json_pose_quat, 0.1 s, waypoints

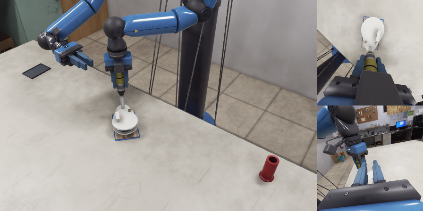R 526 -93 247, 0 99 -11, 100 0 0, 19. L 470 11 174, 0 0 -100, 71 -70 0, 33. Base. Camera 1096 659 818, -61 -46 -65, -60 80 0
{"right": {"position": [0.526, -0.093, 0.247], "rotation": [0.471, -0.527, -0.527, -0.472], "gripper": 0.019}, "left": {"position": [0.470, 0.011, 0.174], "rotation": [0.001, 0.922, 0.387, -0.003], "gripper": 0.033}, "base": [0.000, 0.000, 0.000]}

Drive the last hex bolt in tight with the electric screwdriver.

{"right": {"position": [0.527, -0.093, 0.247], "rotation": [0.472, -0.527, -0.527, -0.471]}, "left": {"position": [0.470, 0.011, 0.170], "rotation": [0.002, 0.924, 0.383, -0.001], "gripper": 0.000}}
